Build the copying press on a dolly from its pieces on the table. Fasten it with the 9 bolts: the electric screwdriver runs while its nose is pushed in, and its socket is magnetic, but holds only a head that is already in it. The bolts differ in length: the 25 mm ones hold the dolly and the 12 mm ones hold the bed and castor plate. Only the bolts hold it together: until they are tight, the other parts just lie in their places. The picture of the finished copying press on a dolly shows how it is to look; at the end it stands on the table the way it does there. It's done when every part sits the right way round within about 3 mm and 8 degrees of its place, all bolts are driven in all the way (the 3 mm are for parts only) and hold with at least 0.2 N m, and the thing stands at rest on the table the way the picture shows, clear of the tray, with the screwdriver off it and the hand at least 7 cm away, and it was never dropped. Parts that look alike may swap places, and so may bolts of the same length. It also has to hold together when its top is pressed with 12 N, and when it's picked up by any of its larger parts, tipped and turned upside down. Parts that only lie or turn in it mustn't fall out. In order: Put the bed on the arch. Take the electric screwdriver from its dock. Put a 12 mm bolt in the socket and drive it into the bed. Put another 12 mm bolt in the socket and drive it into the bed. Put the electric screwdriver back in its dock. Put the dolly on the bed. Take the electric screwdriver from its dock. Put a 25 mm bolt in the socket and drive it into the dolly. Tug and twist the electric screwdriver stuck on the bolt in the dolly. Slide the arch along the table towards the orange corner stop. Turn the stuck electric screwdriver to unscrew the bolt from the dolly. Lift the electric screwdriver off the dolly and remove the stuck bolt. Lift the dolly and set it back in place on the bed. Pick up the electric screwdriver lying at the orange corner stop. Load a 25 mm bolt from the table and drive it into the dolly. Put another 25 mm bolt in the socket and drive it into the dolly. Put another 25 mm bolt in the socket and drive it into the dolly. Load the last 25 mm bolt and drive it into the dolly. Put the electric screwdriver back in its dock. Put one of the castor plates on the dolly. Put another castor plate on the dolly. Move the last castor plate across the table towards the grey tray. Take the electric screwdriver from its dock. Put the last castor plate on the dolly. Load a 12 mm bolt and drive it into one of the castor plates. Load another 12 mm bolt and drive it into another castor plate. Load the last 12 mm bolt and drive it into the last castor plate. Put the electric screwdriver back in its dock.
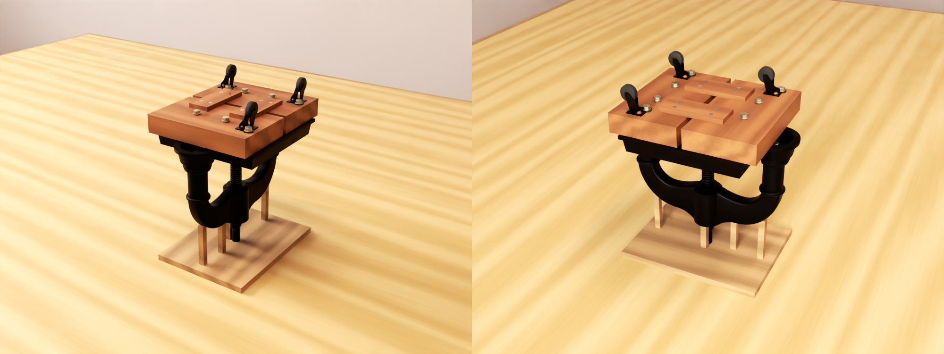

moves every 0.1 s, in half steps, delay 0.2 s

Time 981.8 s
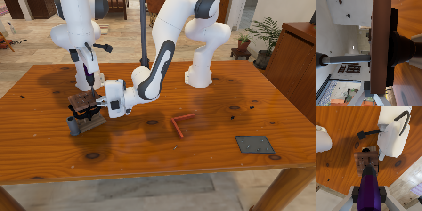C539 R430588422492599508553511416032e380499519 L433625414407496464495600503000e538529465

hold
hold
hold
hold
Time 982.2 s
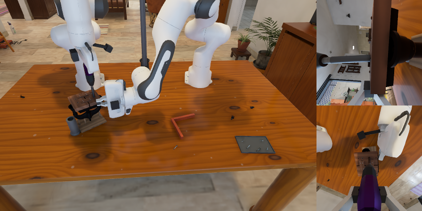C539 R430588422492599508553511416032e380499519 L433625414407496464495600503000e538529465

hold
hold
hold
hold
